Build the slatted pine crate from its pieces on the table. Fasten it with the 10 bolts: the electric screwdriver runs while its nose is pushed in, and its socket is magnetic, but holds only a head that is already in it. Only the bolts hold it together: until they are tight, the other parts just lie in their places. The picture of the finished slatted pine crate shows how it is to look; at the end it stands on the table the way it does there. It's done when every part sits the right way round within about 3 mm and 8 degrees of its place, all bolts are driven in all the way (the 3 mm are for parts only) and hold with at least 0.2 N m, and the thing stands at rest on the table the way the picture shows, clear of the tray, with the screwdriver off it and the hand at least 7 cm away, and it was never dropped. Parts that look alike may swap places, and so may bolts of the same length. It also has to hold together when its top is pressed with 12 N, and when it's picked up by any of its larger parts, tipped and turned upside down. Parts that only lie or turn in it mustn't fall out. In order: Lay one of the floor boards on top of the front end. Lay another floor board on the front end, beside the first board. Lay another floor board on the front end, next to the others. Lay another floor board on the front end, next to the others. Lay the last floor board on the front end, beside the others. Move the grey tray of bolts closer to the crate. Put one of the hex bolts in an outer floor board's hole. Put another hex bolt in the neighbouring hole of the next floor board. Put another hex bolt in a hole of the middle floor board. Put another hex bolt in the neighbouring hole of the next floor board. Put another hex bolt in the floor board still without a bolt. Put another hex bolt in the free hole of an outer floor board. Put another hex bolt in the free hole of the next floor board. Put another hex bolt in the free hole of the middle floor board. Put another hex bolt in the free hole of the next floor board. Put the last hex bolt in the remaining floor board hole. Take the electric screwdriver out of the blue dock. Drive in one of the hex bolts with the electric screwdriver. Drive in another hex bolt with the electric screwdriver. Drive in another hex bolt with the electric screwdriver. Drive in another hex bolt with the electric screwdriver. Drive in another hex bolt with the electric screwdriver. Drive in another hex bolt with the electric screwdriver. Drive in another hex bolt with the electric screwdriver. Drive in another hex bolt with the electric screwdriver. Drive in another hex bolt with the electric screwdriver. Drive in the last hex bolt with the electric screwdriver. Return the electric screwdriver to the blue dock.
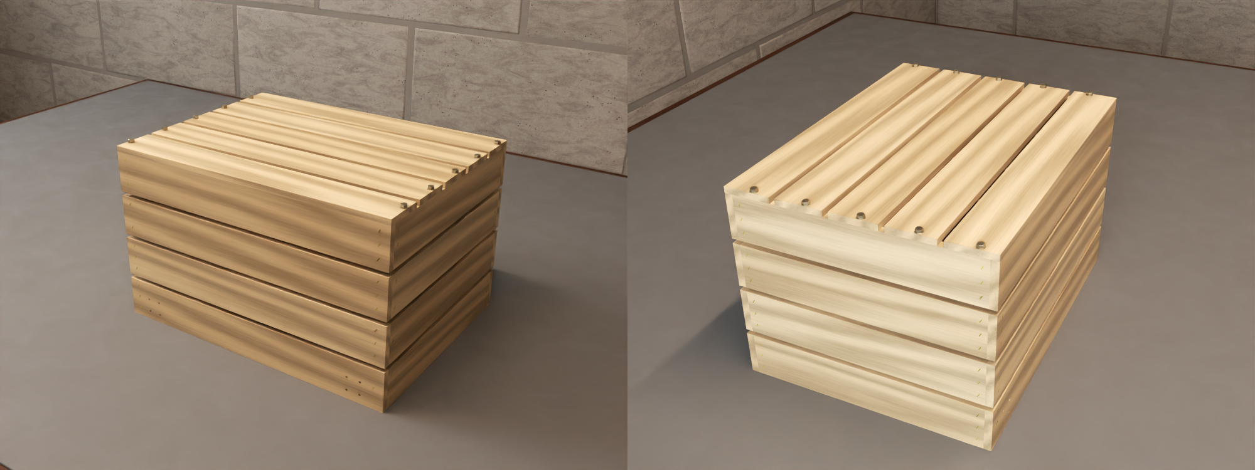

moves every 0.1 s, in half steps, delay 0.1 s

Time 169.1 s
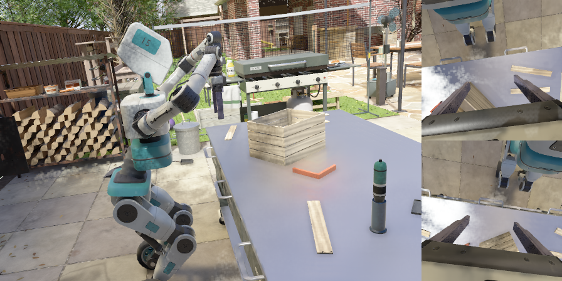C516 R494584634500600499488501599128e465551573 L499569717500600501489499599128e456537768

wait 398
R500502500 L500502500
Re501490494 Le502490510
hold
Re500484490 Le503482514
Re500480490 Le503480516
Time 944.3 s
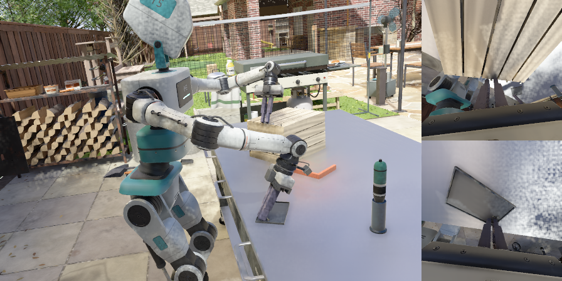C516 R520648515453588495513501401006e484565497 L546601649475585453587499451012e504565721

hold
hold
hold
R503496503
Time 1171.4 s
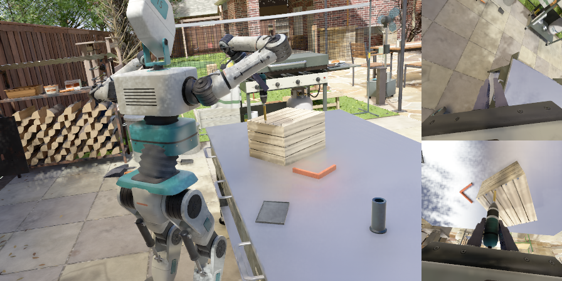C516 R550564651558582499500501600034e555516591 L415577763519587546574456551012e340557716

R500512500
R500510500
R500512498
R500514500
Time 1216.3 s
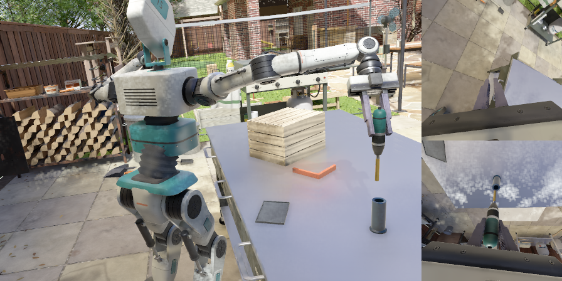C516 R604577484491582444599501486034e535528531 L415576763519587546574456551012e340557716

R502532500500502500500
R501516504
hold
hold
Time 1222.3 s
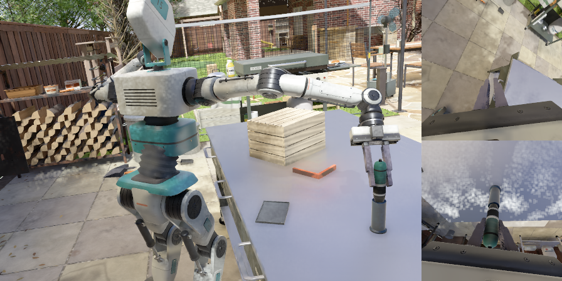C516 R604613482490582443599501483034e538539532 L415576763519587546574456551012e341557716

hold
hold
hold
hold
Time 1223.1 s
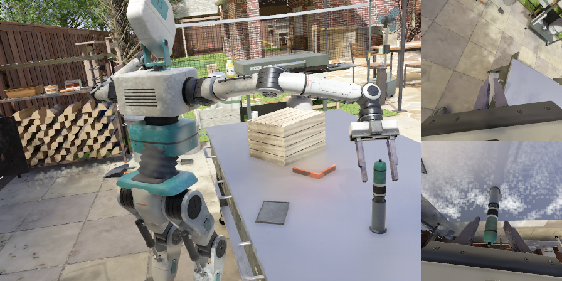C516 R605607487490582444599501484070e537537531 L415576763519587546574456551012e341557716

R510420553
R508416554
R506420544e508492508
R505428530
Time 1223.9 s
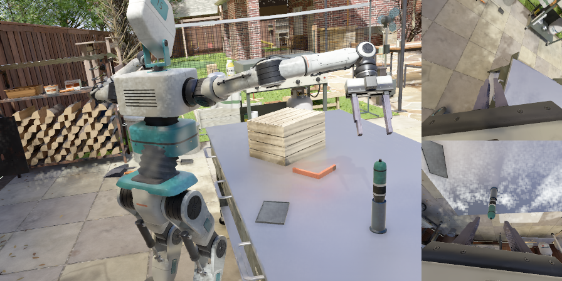C516 R607579501490582444599501483070e538531534 L415576763519587546574456551012e341557717

hold
R500500500
hold
hold
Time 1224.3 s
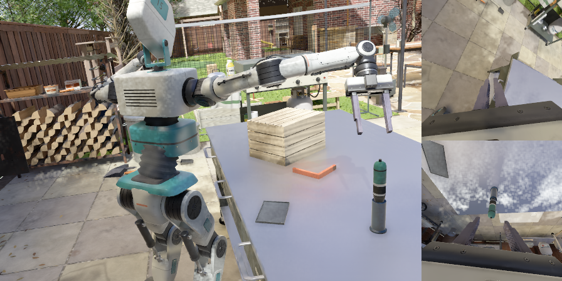C516 R607579501490582444599501483070e539531534 L415576763519587546574456551012e341557717

hold
hold
hold
hold
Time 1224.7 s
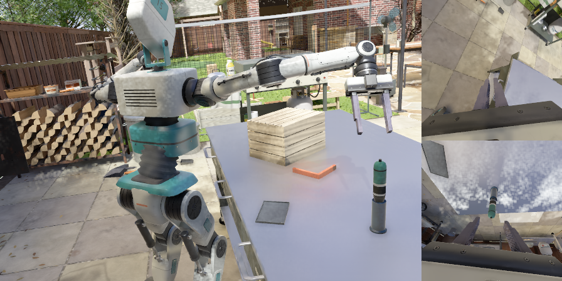C516 R607579501490582444599501483070e539531534 L415577763519587546574456551012e341557717

done
